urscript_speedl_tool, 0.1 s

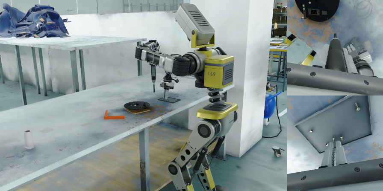R 148 622 2132, -15 98 -12, 60 0 -80, 6. L 61 418 2035, 1 100 0, 14 -1 99, 30. Base. Camera 649, -1 27 96, 100 3 0

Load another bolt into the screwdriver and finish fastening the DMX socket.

speedl(in_tool([0.007, 0.001, 0.034, 0.04, 0.02, 0.02]), a=5) # right
rq_move(236) # right
speedl(in_tool([0.000, 0.000, 0.000, 0.00, 0.00, 0.00]), a=5) # left
rq_move(208) # left
set_base([0.000, 0.000, 0.00])
